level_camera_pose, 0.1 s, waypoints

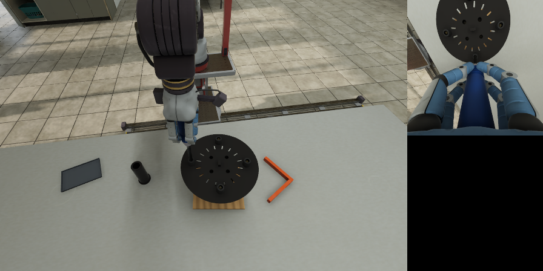R -54 361 292, -1 100 2, -11 2 -99, 3, tips 18 -9 146, 18 11 146, -18 10 146, -18 -9 146. Base. Camera 672, -2 78 62, 100 3 0
R487590323499600502489502401003t500500500i500500500m500500500r500500500 B500500500

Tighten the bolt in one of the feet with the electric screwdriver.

R487590322499600502489502401000t497516492i504475487m504475486r504525485
